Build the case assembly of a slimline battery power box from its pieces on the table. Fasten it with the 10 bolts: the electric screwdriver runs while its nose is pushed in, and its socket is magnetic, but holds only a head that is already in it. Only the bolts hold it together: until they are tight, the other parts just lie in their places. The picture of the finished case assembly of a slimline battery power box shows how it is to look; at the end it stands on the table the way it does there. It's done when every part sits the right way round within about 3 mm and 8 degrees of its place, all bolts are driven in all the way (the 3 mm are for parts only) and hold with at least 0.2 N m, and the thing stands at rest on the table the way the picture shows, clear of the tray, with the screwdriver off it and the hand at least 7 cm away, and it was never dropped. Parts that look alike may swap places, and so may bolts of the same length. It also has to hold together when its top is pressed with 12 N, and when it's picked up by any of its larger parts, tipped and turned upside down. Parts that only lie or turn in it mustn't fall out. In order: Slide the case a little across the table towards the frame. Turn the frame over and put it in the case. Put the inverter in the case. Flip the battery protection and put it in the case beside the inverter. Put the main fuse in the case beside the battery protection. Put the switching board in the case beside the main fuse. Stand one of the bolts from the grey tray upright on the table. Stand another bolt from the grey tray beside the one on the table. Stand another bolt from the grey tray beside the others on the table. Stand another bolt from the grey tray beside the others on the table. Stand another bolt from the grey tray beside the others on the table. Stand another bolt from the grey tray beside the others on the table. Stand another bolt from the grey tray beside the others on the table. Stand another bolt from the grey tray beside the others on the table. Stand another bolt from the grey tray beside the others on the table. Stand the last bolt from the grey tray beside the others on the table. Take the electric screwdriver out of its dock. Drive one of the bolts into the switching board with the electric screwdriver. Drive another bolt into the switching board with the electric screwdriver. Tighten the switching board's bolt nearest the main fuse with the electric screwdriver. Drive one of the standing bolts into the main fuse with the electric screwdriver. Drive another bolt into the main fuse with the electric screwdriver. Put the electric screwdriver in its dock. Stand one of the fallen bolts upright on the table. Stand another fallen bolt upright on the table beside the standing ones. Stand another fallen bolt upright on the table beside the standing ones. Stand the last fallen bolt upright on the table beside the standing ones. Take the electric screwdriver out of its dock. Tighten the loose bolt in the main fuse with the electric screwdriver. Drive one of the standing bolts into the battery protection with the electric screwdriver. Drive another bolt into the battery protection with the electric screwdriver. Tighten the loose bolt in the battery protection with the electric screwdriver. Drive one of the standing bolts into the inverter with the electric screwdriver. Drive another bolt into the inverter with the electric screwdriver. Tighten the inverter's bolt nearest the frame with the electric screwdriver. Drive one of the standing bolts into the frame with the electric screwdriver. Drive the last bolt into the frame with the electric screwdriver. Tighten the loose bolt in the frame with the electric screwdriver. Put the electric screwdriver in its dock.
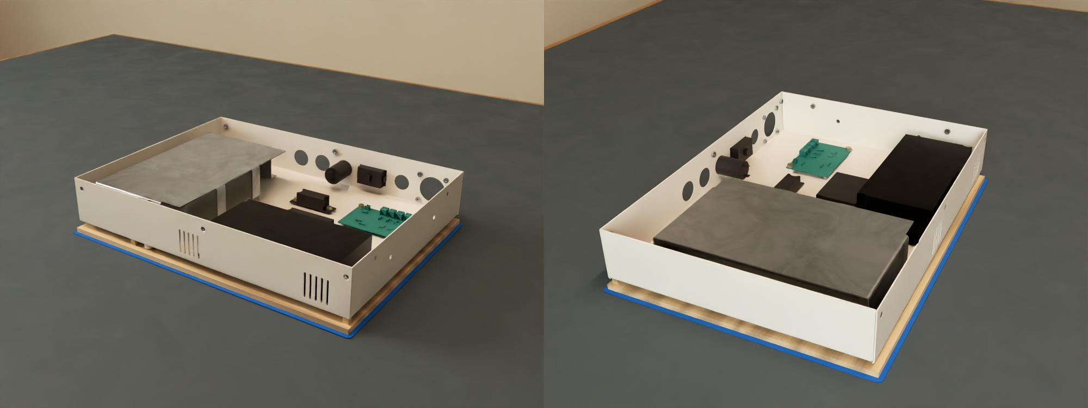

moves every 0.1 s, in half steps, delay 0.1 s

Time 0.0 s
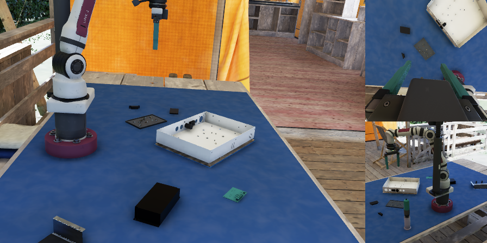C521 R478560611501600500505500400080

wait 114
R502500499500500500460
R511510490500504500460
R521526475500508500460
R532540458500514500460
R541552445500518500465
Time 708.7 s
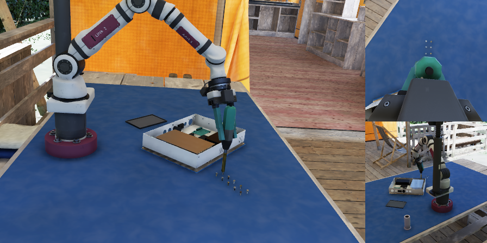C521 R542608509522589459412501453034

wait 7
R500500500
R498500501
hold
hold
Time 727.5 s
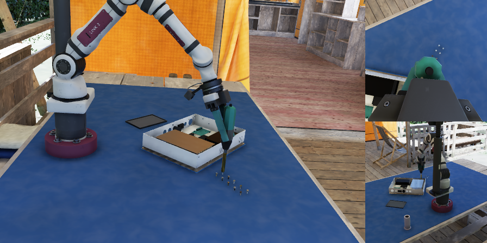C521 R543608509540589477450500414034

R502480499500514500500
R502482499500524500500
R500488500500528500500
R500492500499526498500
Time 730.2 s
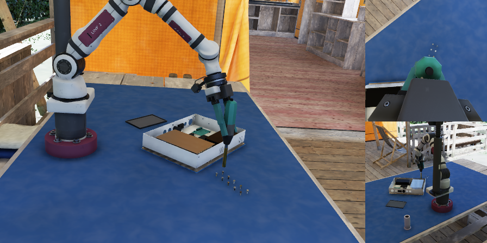C521 R543604509533588467430500429034

R496516502
R498510501
R500504500
R500502500
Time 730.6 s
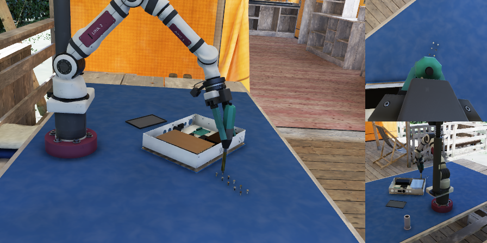C521 R543607509533588467430500429034

hold
R500500500
R500500500
hold
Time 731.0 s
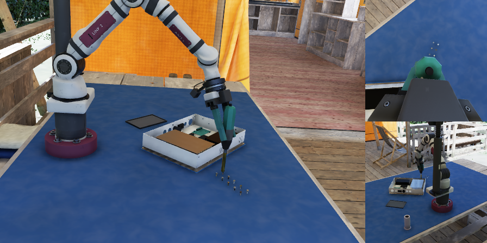C521 R543608509533588467430500429034

hold
hold
hold
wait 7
R500496500
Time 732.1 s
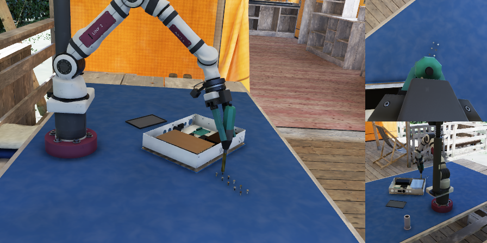C521 R543608509533588467430500429034

R500490500
R500484500500506500500
R499482498500516500500
R499484498500526500500
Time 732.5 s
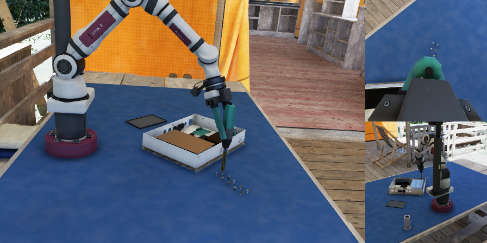C521 R543606509532589466428500430034

R499488498500532500500
R500490500500530500500
R500492500499522498500
R500496500499512498500
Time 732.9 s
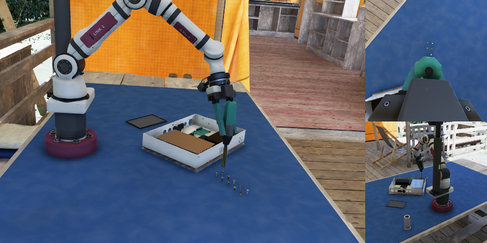C521 R542604509524589460415500447034

hold
R500498500500502500500
hold
hold
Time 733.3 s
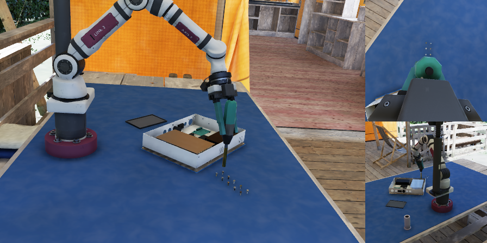C521 R542603509522588459412500453034

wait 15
R498506501
R499514503
R499514503
R500510500
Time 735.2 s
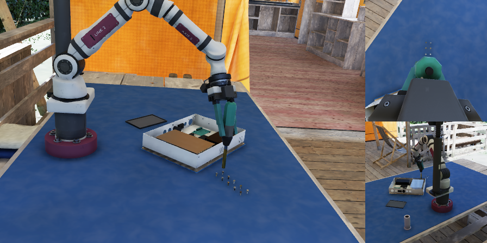C521 R542605509522588459412500453034

R500506500
R500504500
R501502502
R501502502
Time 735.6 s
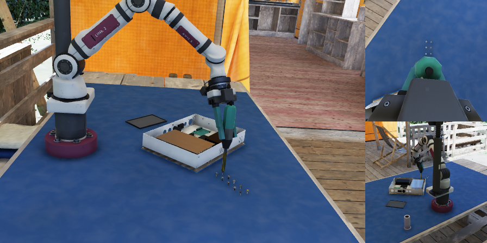C521 R542607509523588459412500452034

hold
hold
hold
hold
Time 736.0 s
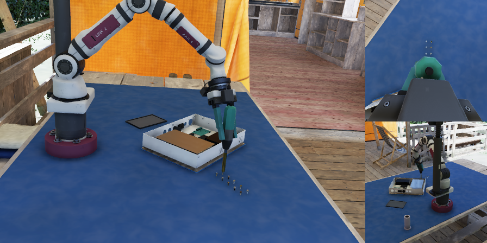C521 R542608509523588459412500452034

hold
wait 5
R500500500
hold
hold
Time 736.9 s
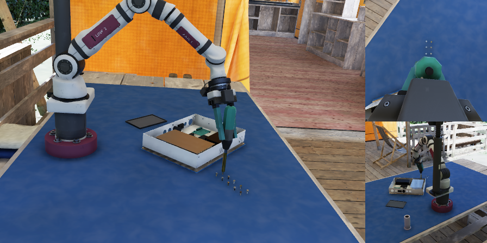C521 R542608509522588459412500453034

hold
hold
hold
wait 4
R498500501
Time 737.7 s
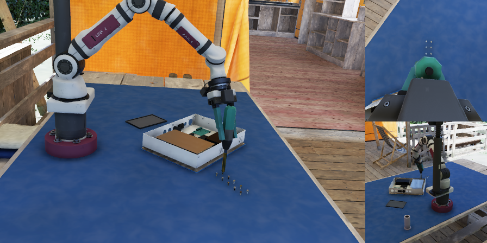C521 R542608509522588459412500452034

hold
hold
hold
hold
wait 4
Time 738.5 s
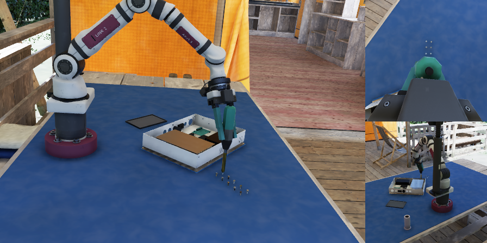C521 R542608509523588458412500452034

hold
hold
R500502500
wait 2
R500502500
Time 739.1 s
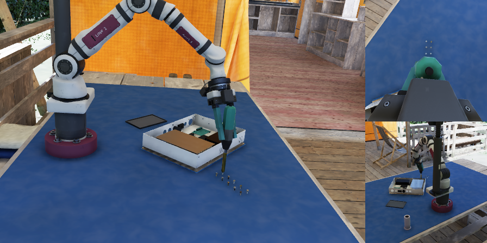C521 R542608509523588458412500452034

hold
hold
hold
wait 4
R500502500500496500500
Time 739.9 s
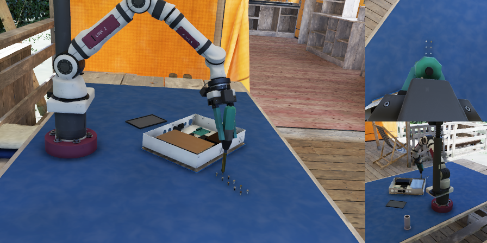C521 R542608509523588458412500452034

R500500500500492500500
R502498499502490499500
R502498499502492499500
R500500500500496500500
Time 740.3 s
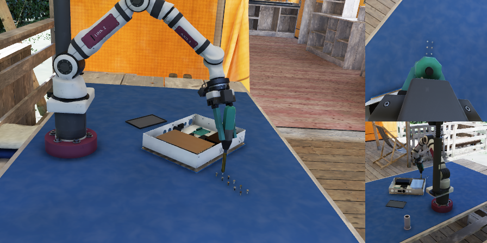C521 R542608509525588460415500447034

R500502500
R500502500500504500500
R500502500500512500500
R500500500500516500500
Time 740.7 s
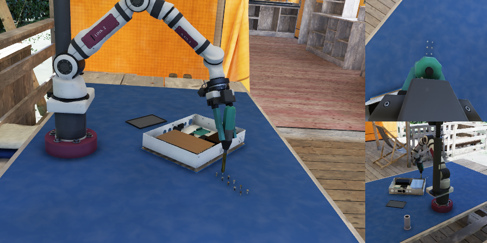C521 R542608509524588459414500449034

R498500501502516499500
R498500501502516499500
R500502500500514500500
R500502500500502500500
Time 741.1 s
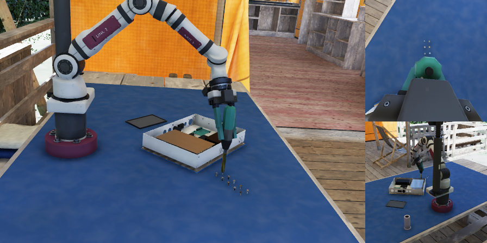C521 R542608509519588457408500460034

R500500500502490499500
R502500499502486499500
R503502501500488500500
R501502502500492500500
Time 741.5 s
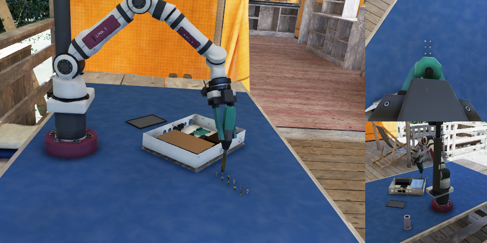C521 R542608509521588458411500454034

hold
hold
hold
hold
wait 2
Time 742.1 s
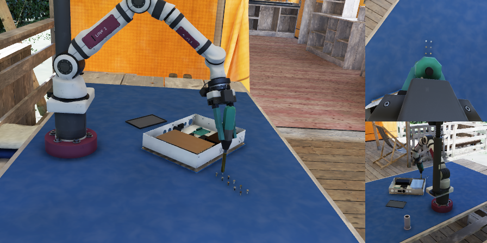C521 R542608509522588458412500452034

hold
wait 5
R502498499
R502494499
R502486499502498499500
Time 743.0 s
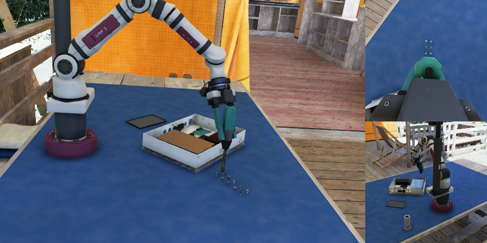C521 R542608509522588459412500452034

R502472499502488499500
R504468500501478502500
R506474499502464504500
R505482497504454503500
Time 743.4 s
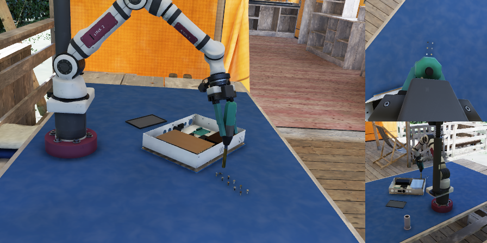C521 R543603509526589463419500442034

R504488500503450501500
R504490503500450500500
R499494503500450500500
R497498504499452498500
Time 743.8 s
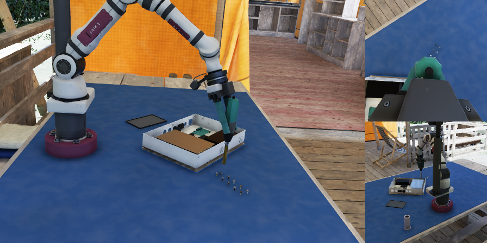C521 R544602509536590475442500418034

R497500504498460496500
R497504504498470496500
R498510501499480498500
R498510501499488498500
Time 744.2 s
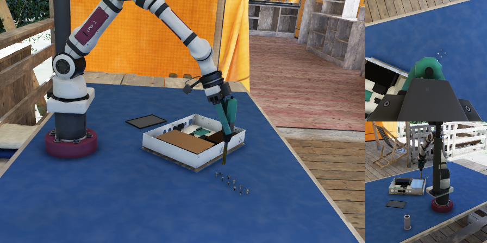C521 R543602510543589487470500405034

hold
hold
R500498500
hold
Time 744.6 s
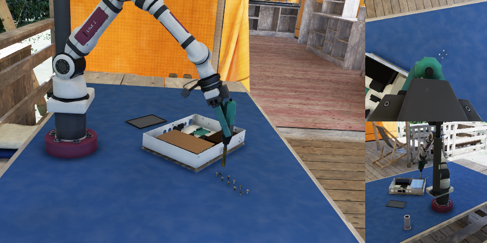C521 R543604510544589489475500403034

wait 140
R496498497
R486498487500508500500
R477498478500514500500
R477498478500514500500
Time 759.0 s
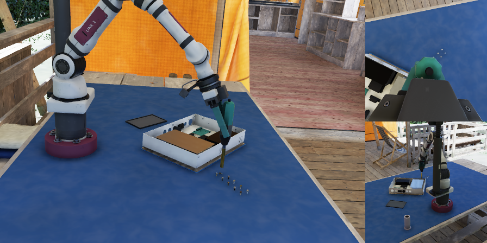C521 R541604507544589487470500405034

R483498484500510500500
R489500492
hold
hold
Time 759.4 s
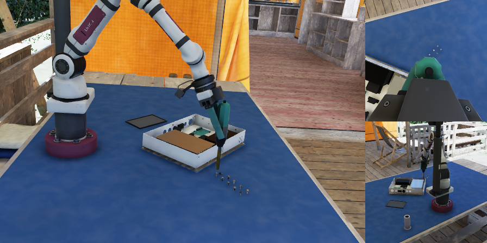C521 R538604505543589485466501406034

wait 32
R500500500
R501508502
R502514504
R501514502
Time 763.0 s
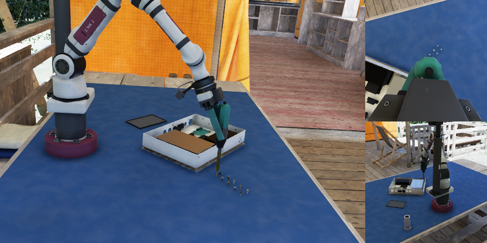C521 R538606505543589485466500406034

R498510501
R498506501
R500502500
R500502500
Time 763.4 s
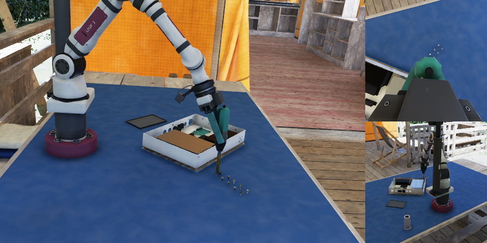C521 R538608505543589485466500406034

hold
hold
R500502500
hold
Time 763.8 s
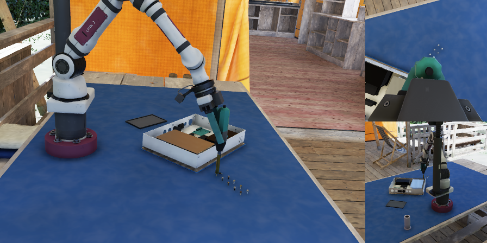C521 R538608505543589485466500406034

hold
hold
hold
hold
hold
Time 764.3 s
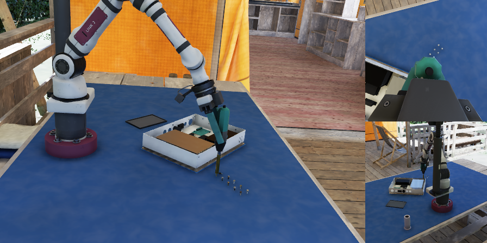C521 R538608505543589485466500406034

hold
hold
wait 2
R500496500
R500488500
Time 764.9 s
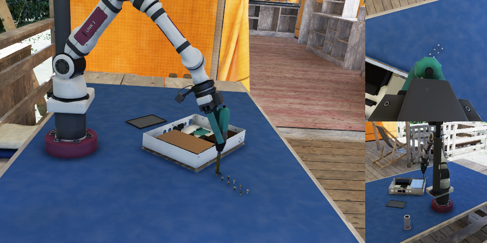C521 R538608505543589485466500406034

R502476499
R503472501500498500500
R501482502
hold
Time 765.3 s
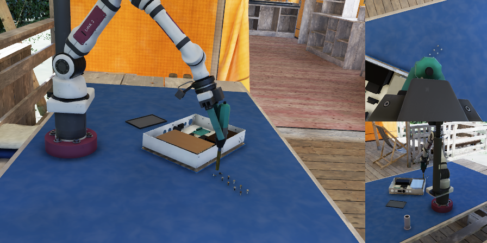C521 R538604505543589485466500406034

hold
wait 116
R502496499
R510496497498496501500
R521494493498492501500
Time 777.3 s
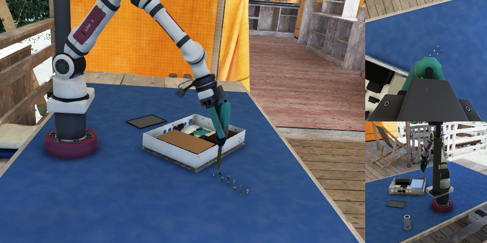C521 R539604505543589485467500406034

R531490491500488500500
R537488490501484497500
R529496491501488497500
R515506494499494498500
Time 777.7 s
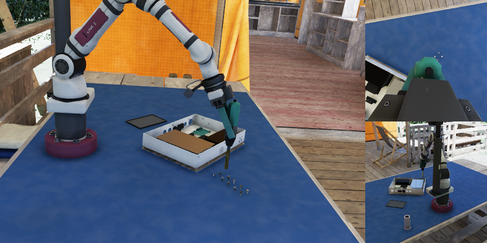C521 R546602503544589489476500403034

R505506497
hold
hold
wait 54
R501502497
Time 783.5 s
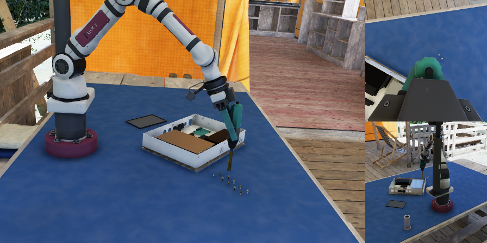C521 R547604503544589490477500403034

R502510495
R502514495
R501512497
R500508500
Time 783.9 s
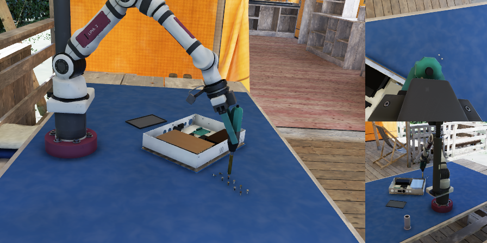C521 R548606502544589490477500403034

R500506500
R500504500
R500502500
hold
